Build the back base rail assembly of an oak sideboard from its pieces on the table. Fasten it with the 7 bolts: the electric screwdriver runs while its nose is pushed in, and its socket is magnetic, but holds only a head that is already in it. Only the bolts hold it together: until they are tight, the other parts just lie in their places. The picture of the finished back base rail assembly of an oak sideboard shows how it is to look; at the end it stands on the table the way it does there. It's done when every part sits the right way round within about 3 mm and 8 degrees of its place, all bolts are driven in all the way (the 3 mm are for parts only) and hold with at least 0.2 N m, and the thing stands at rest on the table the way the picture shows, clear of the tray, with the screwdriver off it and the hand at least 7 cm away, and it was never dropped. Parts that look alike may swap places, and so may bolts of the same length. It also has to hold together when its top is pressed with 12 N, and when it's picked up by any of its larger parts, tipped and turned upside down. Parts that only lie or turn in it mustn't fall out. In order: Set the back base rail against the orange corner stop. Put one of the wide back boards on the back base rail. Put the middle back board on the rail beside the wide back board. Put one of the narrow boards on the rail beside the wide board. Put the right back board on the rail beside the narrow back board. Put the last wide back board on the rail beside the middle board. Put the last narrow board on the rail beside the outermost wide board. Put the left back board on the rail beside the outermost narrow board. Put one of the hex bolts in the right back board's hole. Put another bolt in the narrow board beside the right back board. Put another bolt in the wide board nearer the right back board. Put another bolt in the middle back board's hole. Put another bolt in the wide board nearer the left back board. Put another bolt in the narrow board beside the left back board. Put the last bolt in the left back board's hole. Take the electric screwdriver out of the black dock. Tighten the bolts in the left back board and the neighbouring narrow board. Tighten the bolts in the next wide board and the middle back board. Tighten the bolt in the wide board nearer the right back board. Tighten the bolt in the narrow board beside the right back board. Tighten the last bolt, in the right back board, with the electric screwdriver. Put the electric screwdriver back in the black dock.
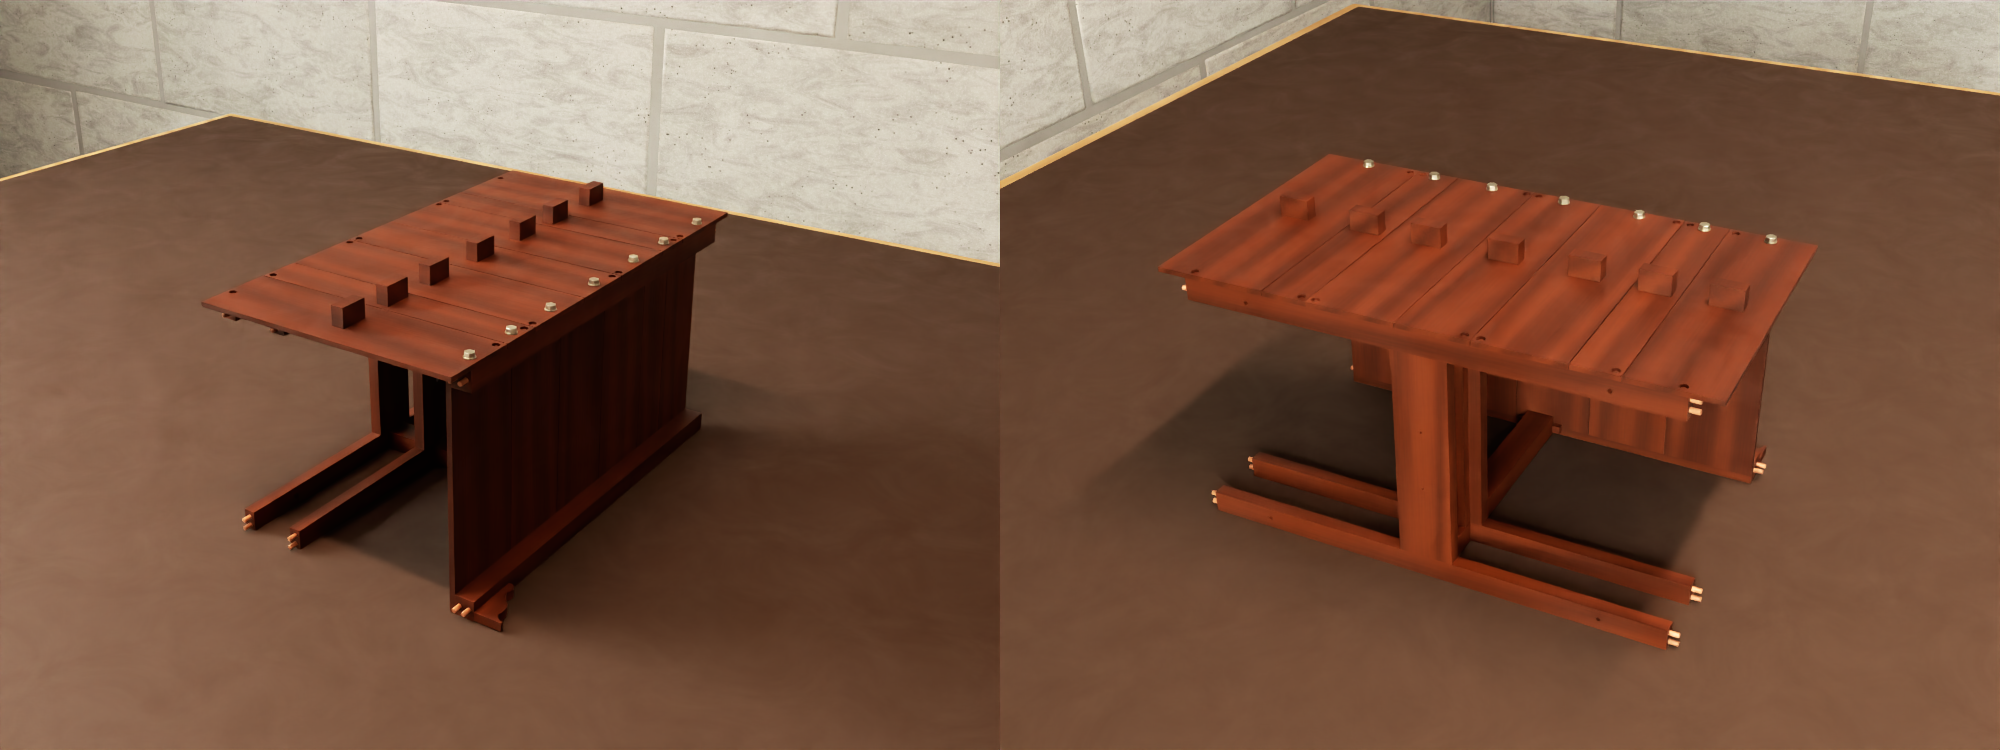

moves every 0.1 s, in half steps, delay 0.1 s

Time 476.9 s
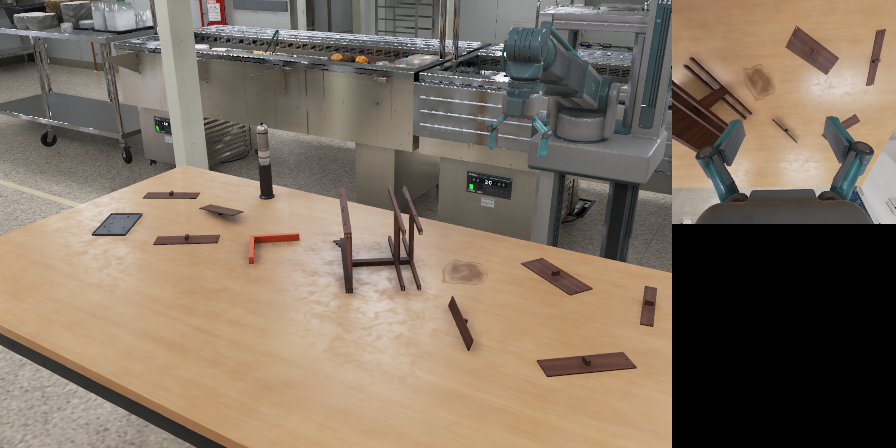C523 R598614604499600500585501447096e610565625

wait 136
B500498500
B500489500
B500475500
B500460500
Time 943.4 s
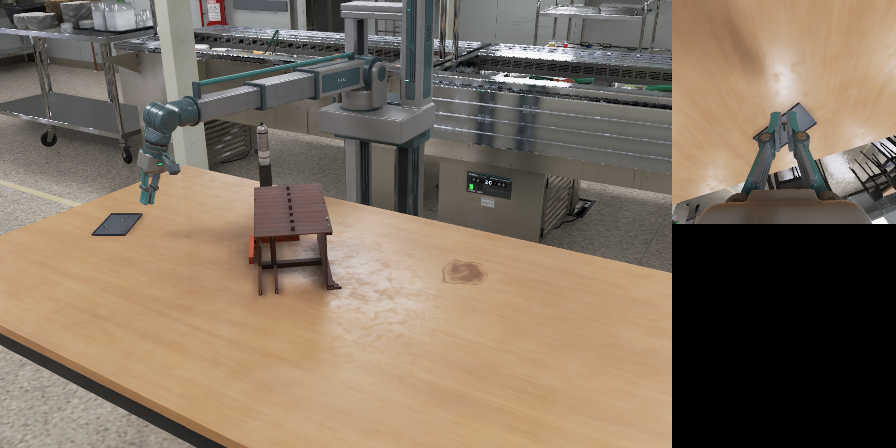C523 R370664675471596494445478419006e400611699

R599462457543420530500
R599462457546420529500
R599462457548420529500
R597460456550422530500
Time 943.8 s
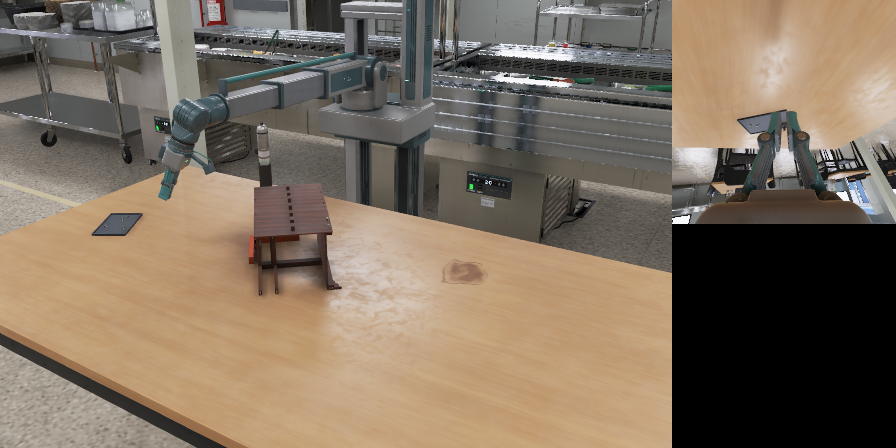C523 R385658669458591500487493401006e421608691

R597460456552422528500
R597458456554424529500
R597456454554426529500
R600456453556426529500
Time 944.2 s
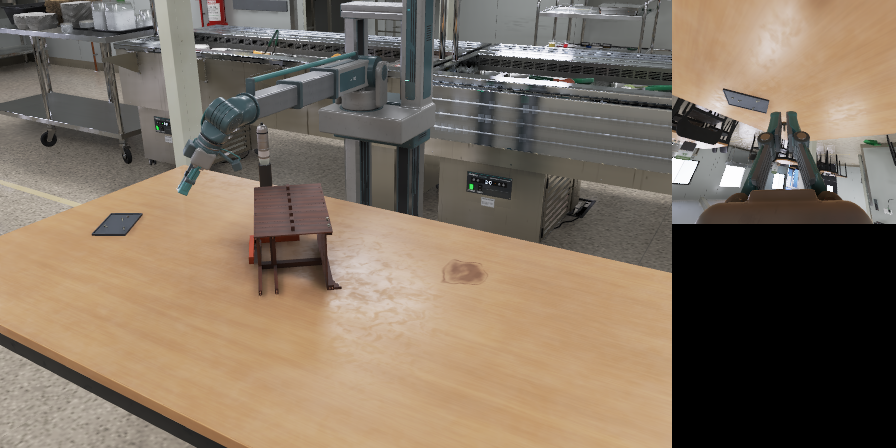C523 R400652662444583503527521406006e441606684

R601456451558428528500
R602456452560430529500
R602454452562432529500
R606452453562430523500
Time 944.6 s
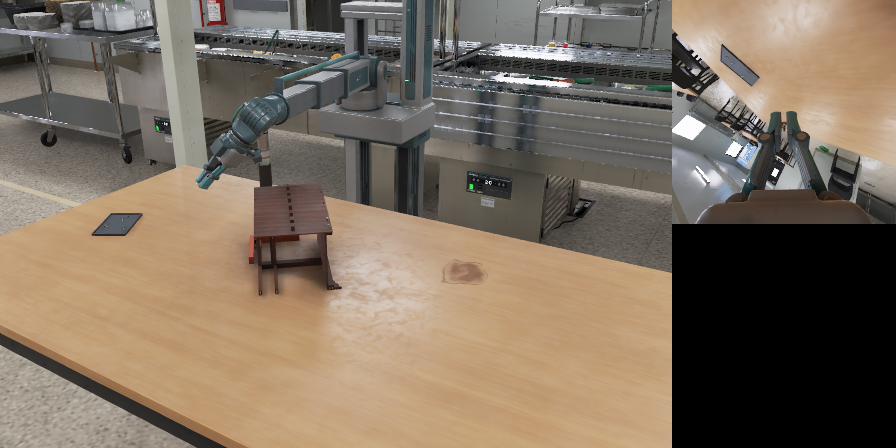C523 R413646656433574502551548429006e461605678

R607452451562430515500
R609454452566432510500
R606458453570436509500
R601462456571442520500
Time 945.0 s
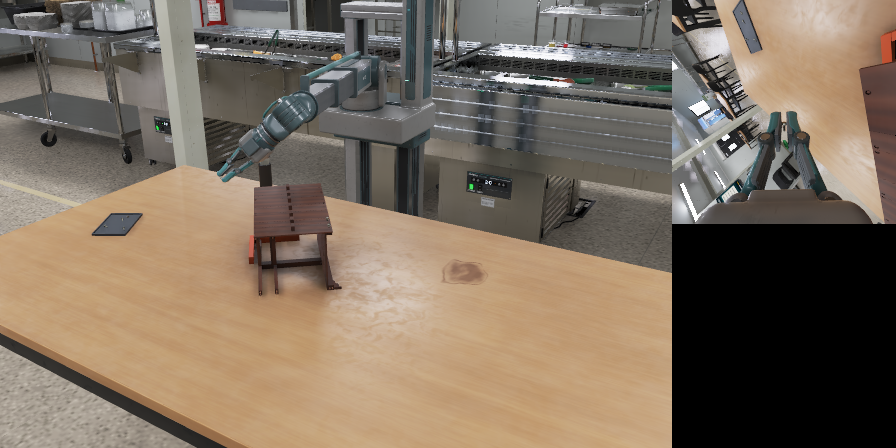C523 R431638648424565498563573476006e479603673

R596468458567444533500
R592474459562442544500
R589478460558440551500
R592480457557442553500
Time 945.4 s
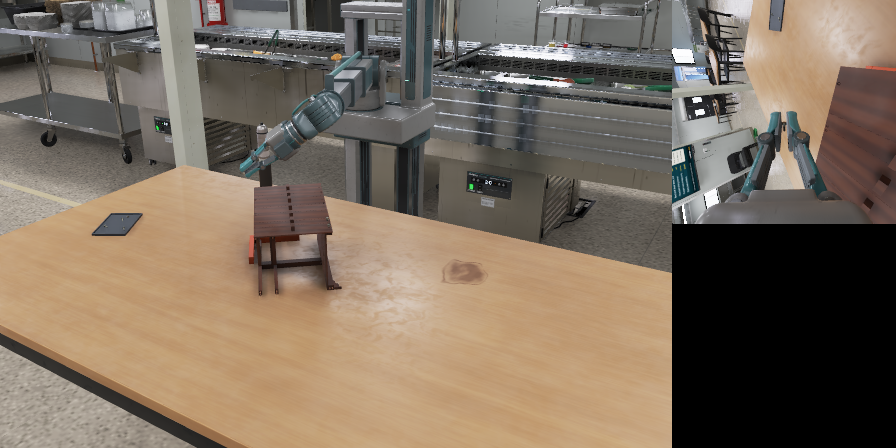C523 R446632641417555496553582523006e496603668

R597484454559446553500
R605492450560450556500
R612500446561454560500
R618510448561456562500
